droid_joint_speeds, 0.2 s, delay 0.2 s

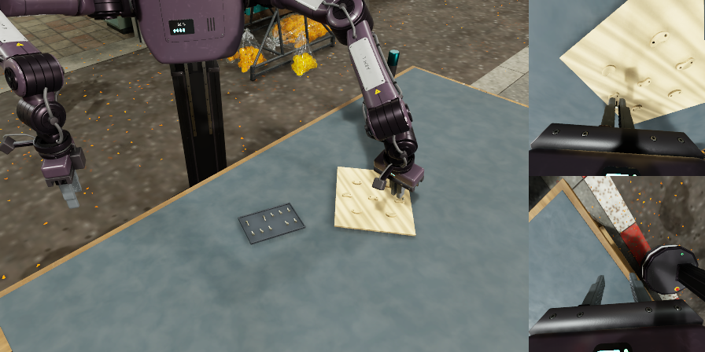R joints 111 54 -122 94 -75 11 37, 504 -331 156, 0 0 -100, -100 0 0, 44. L joints 89 28 -131 40 -75 17 -135, 564 445 50, -18 28 -94, -87 -50 2, 6. Torso joints 709. Base. Camera 1271 -79 772, -75 18 -64, 24 97 -1

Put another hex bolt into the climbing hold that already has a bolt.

[0.00, 0.00, 0.00, 0.00, 0.00, 0.00, 0.00, 0.60, 0.00, 0.00, 0.00, 0.00, 0.00, 0.00, 0.00, 1.00, 0.000, 0.000, 0.000, 0.00]
